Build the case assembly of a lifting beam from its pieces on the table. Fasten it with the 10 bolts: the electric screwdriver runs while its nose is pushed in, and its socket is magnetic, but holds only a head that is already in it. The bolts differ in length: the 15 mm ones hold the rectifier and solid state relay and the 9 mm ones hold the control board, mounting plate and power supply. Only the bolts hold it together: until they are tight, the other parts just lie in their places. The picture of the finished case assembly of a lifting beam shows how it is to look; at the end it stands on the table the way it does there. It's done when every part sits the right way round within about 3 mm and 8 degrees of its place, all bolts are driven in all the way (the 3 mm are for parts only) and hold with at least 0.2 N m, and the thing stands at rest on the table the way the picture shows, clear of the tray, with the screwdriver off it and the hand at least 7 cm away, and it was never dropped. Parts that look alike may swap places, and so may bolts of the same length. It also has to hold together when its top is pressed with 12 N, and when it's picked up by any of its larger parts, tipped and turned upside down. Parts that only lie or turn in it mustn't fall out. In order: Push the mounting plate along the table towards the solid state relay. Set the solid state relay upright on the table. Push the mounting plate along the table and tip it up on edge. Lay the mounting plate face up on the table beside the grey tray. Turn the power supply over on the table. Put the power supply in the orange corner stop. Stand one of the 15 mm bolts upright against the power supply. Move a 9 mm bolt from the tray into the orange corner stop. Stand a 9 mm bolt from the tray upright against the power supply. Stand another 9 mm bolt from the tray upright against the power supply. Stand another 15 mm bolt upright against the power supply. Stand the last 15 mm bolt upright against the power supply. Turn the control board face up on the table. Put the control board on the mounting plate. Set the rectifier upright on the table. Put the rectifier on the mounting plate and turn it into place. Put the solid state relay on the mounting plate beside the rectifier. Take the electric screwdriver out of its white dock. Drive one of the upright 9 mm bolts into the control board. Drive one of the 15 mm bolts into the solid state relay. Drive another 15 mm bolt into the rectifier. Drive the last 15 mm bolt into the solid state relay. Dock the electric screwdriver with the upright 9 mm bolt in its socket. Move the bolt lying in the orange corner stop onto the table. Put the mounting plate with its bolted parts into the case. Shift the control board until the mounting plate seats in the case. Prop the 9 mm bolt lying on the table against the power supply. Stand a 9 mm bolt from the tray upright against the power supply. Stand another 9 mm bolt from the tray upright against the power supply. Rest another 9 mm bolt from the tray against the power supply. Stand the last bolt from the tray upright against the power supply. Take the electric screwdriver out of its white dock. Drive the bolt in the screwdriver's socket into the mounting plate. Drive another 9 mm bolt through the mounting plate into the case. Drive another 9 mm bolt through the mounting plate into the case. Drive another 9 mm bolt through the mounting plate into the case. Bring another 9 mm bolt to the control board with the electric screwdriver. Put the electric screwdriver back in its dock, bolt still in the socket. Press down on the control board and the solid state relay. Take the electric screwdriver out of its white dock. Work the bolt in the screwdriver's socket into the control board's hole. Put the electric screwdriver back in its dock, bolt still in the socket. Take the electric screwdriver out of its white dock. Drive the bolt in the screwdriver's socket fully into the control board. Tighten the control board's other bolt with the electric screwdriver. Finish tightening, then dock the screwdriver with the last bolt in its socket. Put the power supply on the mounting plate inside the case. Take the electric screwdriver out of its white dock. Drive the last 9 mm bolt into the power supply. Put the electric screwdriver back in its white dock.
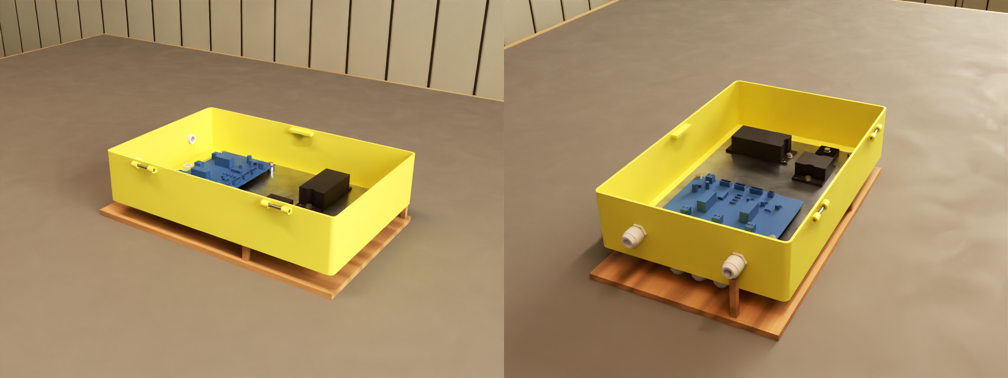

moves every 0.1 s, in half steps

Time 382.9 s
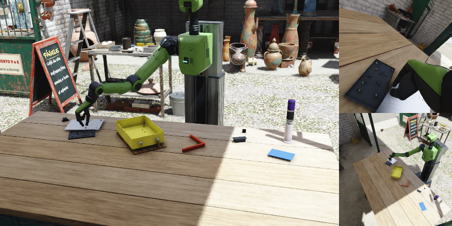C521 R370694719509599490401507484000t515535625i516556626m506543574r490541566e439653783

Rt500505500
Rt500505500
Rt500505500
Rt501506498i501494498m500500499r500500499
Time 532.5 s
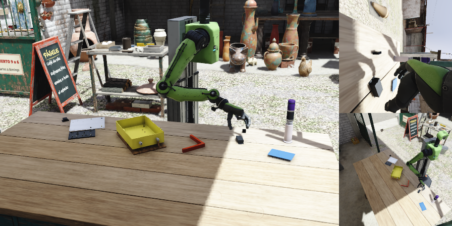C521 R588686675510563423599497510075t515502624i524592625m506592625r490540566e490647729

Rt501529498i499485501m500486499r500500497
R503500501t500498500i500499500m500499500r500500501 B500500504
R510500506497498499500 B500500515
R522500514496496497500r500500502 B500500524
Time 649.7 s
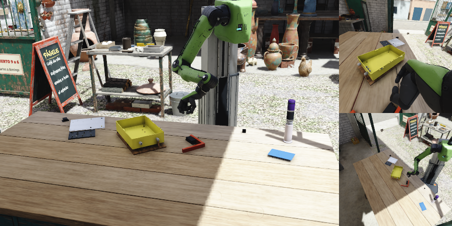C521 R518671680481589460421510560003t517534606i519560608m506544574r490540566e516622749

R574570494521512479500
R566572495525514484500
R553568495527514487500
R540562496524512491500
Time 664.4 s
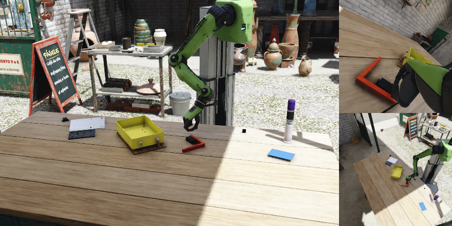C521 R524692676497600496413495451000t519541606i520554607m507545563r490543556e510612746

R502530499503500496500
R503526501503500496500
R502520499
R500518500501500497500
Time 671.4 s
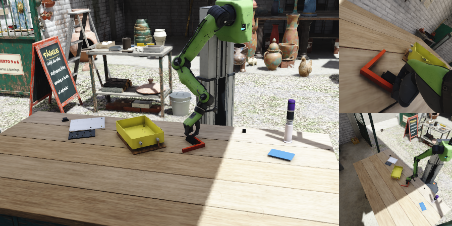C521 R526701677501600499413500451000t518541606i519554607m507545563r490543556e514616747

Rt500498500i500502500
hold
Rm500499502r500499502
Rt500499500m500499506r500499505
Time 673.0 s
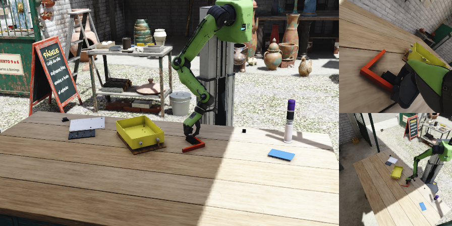C521 R526701677501600499413500451000t517537607i518557608m507544574r490540566e514616747

hold
hold
hold
Ri500499500
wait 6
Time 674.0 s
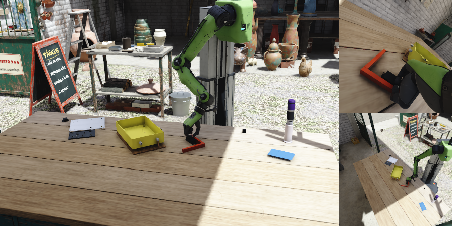C521 R526701677501600499413500451000t517536607i518558608m507544574r490540566e514616747

hold
hold
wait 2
R500496500
R500490500
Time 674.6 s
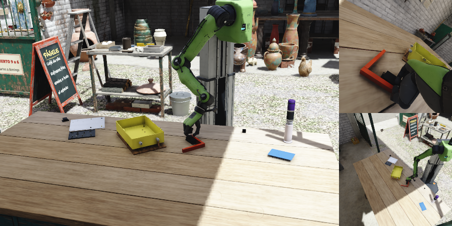C521 R525700677501600499413500451000t517536607i518558608m507544574r490540566e514616747

R498486505498500501500
R495486513498500501500
R490488525
R489492532
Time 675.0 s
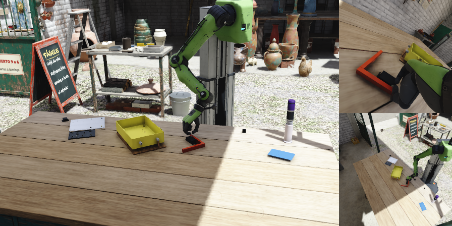C521 R524698681500600498413499451000t517536607i518558608m507544574r490540566e511614748

R492496526
hold
hold
hold
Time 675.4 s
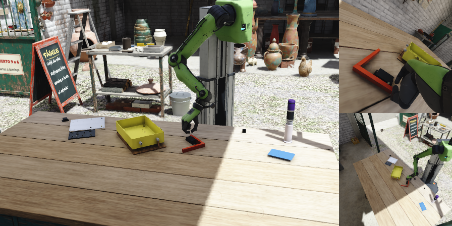C521 R523697683500600498413499451000t517536607i518558608m507544574r490540566e509612750

hold
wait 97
R500498500
R500488500499500503500
R500478500497500504500
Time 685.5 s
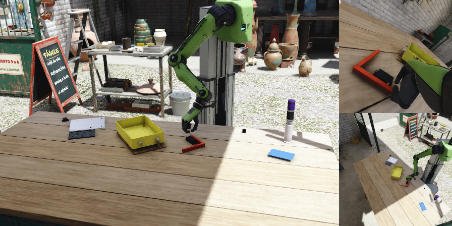C521 R523696683499600498413498451000t517536607i518558608m507544574r490540566e509612750

R501464502495500504500
R499450503494498507500
R501430502493498508500
R503418501490498511500t500498500i500502500
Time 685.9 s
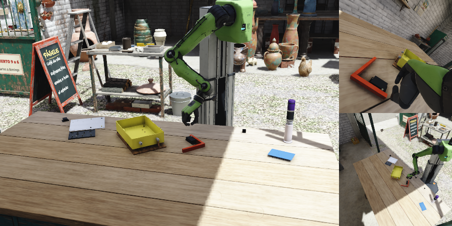C521 R523684683494600493413491451000t517536607i518558608m507544574r490540566e503606748

R502418499490498511500
R500426500490498511500i500502500
R500438500491498509500
R500452500493498508500
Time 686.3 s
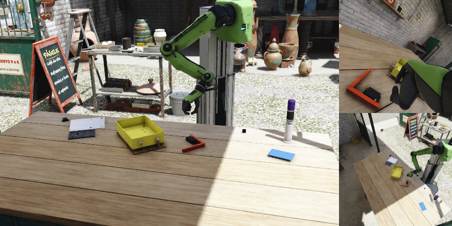C521 R523671683488598486415483450003t517534607i518560608m507544574r490540566e497595743

R500472500
hold
hold
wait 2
B500500501
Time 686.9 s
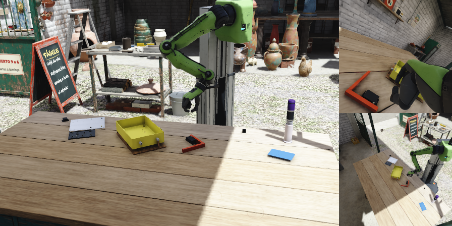C521 R523667683486598484416480450003t517534607i518560608m507544574r490540566e496593741

R505500497 B500500508
R515498489502496499500 B500500521
R530494479501492497500 B500500535
R542492471503490496500 B500500548
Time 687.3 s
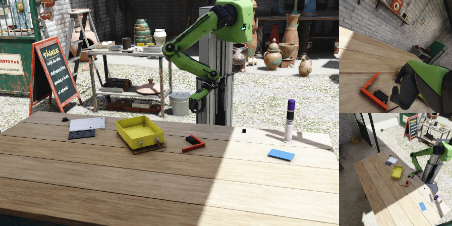C521 R535667676489598484421482442003t517534607i518560608m507544574r490540566e501595736

R547492473503490496500 B500500558
R543492478504488498500 B500500567
R537492485504490498500 B500500574
R531494490503492496500 B500500578
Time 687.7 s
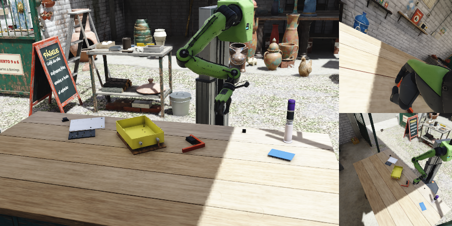C521 R570665664495599485439485422003t517534607i518560608m507544574r490540566e518600720

R526496494501494497500 B500500580
R516498497 B500500580
R506498499500498500500 B500500578
R496500502500500500500 B500500572
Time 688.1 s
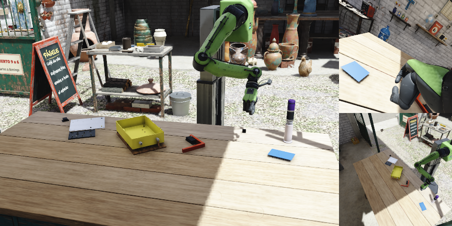C521 R604665663499599485460486409003t517534607i518560608m507544574r490540566e540602706

R487502502498502501500 B500500564
R476504500498506501500 B500500554
R467504500496508502500 B500500544
R460504499496510500500 B500500532
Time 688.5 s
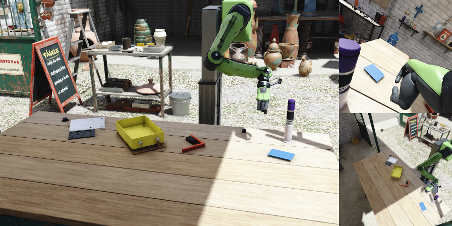C521 R619665666500599483470484406003t517534607i518560608m507544574r490540566e555600698

R454506497496510500500 B500500518
R450508497494512501500 B498500506
R450508497496510502500 B492500500
R460506499496508502500 B482500499
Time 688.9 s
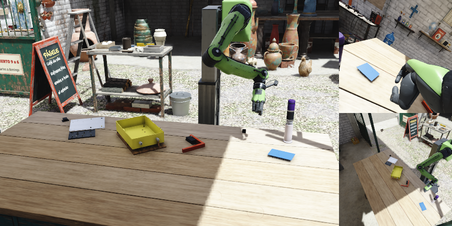C521 R611667666499598480465481408003t517534607i518560608m507544574r490540566e553594696

R474502501 B471500499
B461500499
B453500499
B445500500
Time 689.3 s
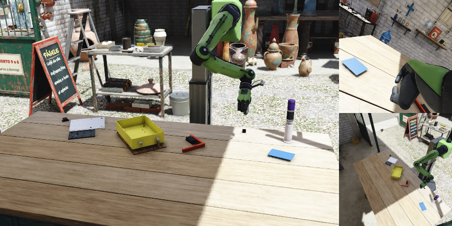C521 R592667670498598479464480409003t517534607i518560608m507544574r490540566e538593699

B439500500
B434500500
B430500500
B428500500
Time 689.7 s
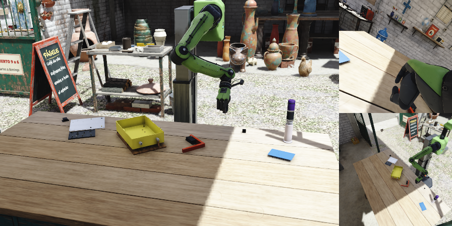C521 R565667678498598479464480409003t517534607i518560608m507544574r490540566e512593707

B428500500
B429500500
R500500500500502500500 B432500500
B436500500
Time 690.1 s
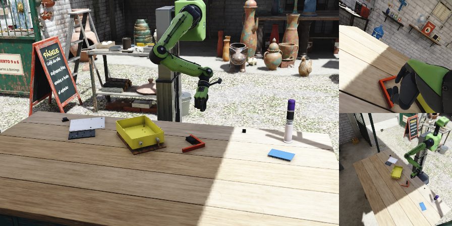C521 R537667686498598479463480409003t517534607i518560608m507544574r490540566e484593715

B442500500
B450500500
B458500500
B467500500
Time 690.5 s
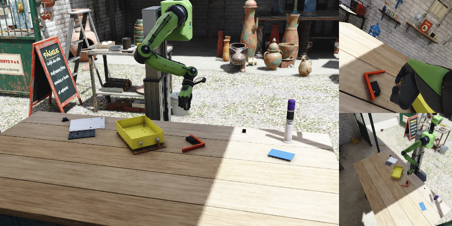C521 R518667691498598479463480409003t517534607i518560608m507544574r490540566e463593721

B477500500
B488500500
B496500498
R499502498 B500500492
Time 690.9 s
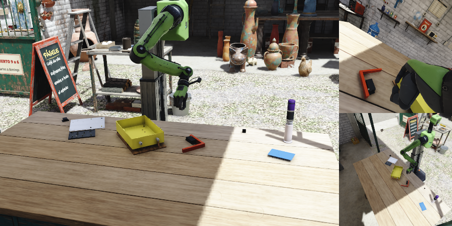C521 R513667692498598479463480409003t517534607i518560608m507544574r490540566e457593722

R487502500498502501500 B501500482
R470504501497506499500 B500500471
R459504502497508499500 B500500462
R455506503496508500500 B500500453
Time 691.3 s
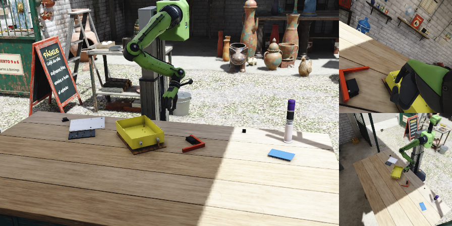C521 R495668692495597478452478415003t517534607i518560608m507544574r490540566e447590725

R461506505496508502500 B500500445
R465506505498508501500 B500500437
R466504507498508501500 B500500431
R468502511498506501500 B500500426
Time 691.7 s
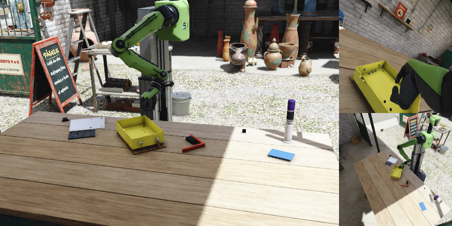C521 R463669696489597478433476429003t517534607i518560608m507544574r490540566e428587735

R472502511498504501500 B500500421
R476502511498504501500 B500500417
R482502509498504501500 B500500415
R488502508 B500500414
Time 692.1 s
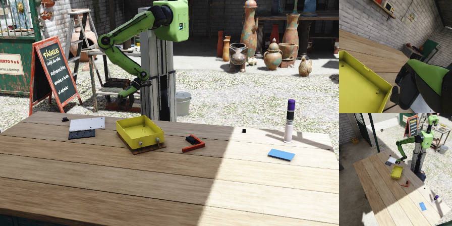C521 R428670710483597480417475450003t517534607i518560608m507544574r490540566e407584754

R494500505500502500500 B500500414
B500500416
R502498499500500500500 B500500419
R506498495 B500500422
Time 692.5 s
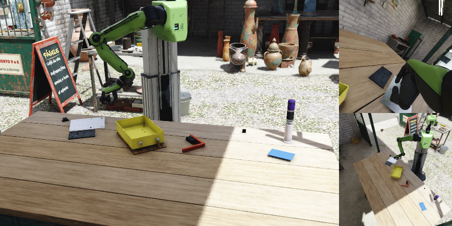C521 R402670730479597485407475471003t517534607i518560608m507544574r490540566e391584777

R509498491500498500500 B500500426
R512498488502498499500 B500500432
R514496482502496499500 B500500439
R516496477502494499500 B500500447
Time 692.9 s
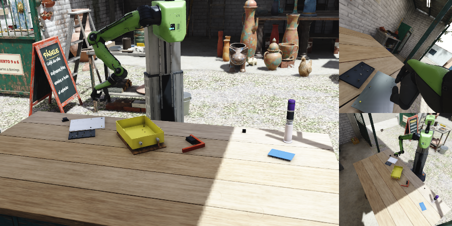C521 R389670745477597489404476486003t517534607i518560608m507544574r490540566e384585798

R518494474501494497500 B500500455
R519494469501494497500 B500500464
R518494467501494497500 B500500473
R519494465501492497500 B500500483
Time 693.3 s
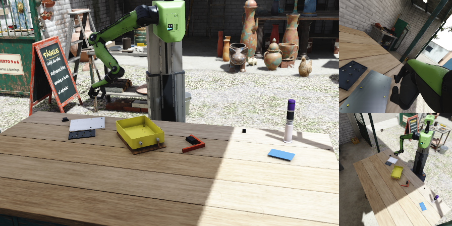C521 R383668751478597491403478492003t517534607i518560608m507544574r490540566e383588809

R520494464501492497500
R520494464501492497500
R517494470501494497500
R511496481502496499500
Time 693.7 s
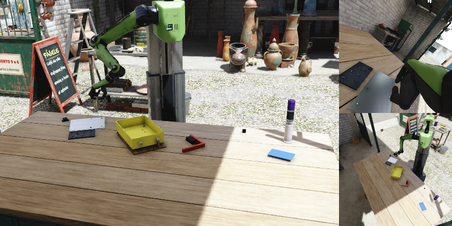C521 R387667745481598491403480487003t517534607i518560608m507544574r490540566e384592809

R506498493
R502500499500498500500
hold
hold
